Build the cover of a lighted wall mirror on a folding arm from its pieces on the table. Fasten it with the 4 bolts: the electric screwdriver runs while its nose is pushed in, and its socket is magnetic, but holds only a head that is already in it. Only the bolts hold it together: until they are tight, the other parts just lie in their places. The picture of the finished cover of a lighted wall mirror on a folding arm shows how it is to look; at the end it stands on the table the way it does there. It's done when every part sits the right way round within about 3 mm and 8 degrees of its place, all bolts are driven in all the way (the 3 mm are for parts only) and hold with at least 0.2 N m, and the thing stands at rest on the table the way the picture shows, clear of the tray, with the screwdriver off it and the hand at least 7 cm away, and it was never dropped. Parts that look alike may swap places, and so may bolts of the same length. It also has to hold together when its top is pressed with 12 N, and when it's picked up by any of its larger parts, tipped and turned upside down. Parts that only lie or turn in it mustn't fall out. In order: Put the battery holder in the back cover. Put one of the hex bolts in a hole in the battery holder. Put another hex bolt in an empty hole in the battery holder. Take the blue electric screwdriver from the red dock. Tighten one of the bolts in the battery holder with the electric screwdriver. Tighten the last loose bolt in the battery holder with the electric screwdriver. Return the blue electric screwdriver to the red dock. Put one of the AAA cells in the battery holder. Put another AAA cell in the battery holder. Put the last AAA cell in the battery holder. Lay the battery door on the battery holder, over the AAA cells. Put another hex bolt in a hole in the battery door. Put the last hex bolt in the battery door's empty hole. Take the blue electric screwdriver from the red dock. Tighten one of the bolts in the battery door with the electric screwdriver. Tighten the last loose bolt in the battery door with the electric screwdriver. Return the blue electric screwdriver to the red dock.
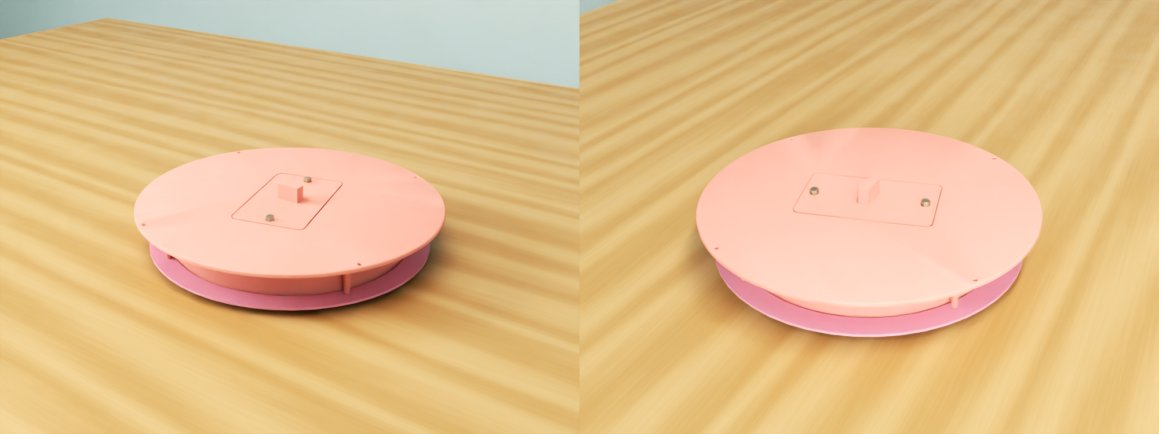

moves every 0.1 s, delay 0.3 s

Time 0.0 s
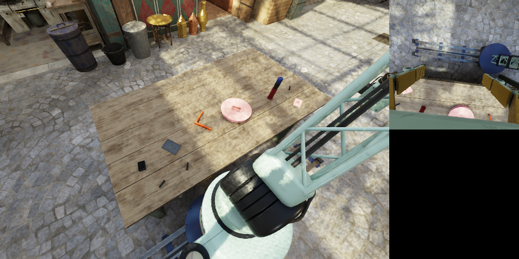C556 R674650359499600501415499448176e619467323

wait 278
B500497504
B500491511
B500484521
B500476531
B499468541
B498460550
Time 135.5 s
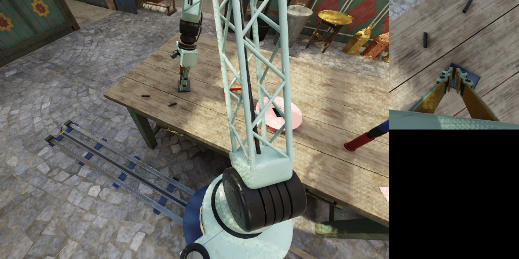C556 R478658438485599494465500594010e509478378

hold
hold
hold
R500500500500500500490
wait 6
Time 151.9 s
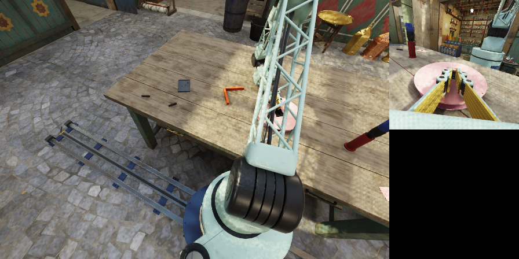C556 R607652393510520402400501490013e581537415

hold
hold
hold
hold
hold
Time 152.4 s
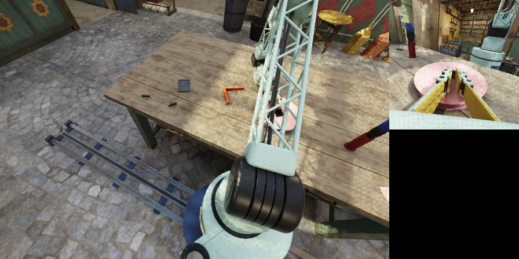C556 R607652393510520402400501490013e581537415

hold
hold
hold
hold
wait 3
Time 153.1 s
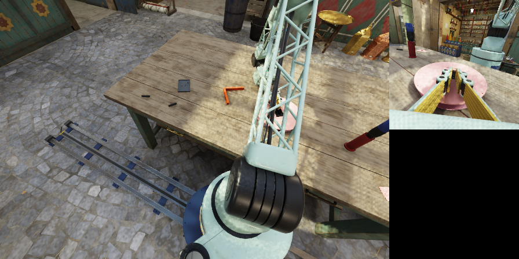C556 R607652393510520402400501490013e581537415

hold
hold
hold
R499499500
R499497499
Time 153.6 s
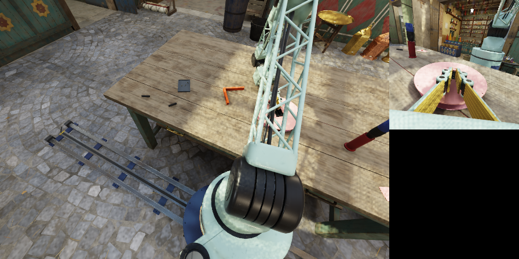C556 R607652393510520402400501490013e581537415

R500494499500500500504
R500491500503500500500
R500490501506500501503
R500489502511500501500
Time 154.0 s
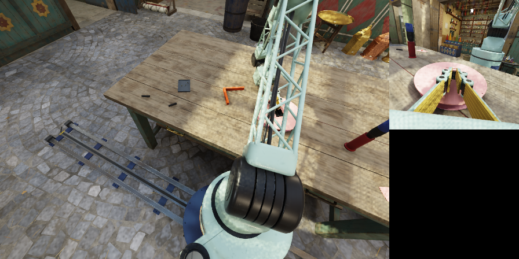C556 R607651393510520402400501490013e580536414

R500490503516500501503
R500491503521500502500
R500493505525500503507
R499495506527500503500
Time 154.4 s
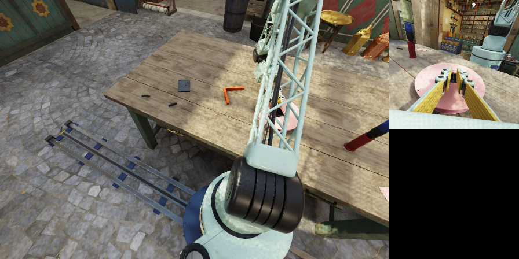C556 R607647393510533406401501490016e579523409

R499495506529501503503
R499495506529501503500
R501495506530500503500
R500496506530500503500
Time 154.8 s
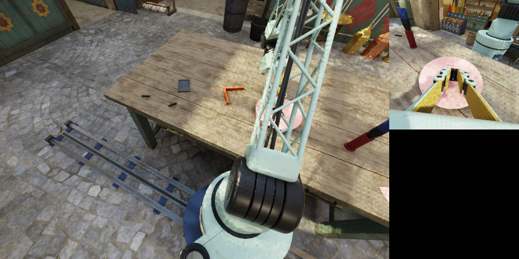C556 R607645395509559420401501489026e577498393

R499495506530500503500
R499495506527501503500
R499495505523501503505
R500496505518500503500
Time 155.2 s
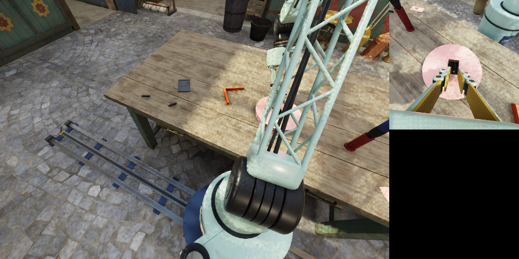C556 R607644397506586449401501489026e576475371

R500497503512500502500
R501499502507500501500
R501500500503500501505
R500500499501500501505
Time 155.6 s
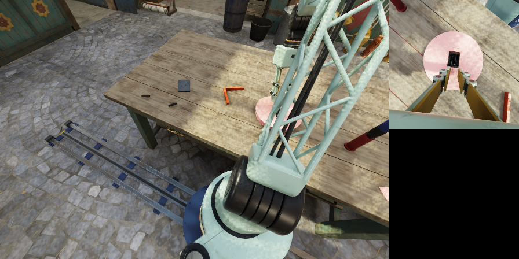C556 R606642399503597478401500489026e576464356

R499500500500500500505
R499500500500500500496
hold
hold
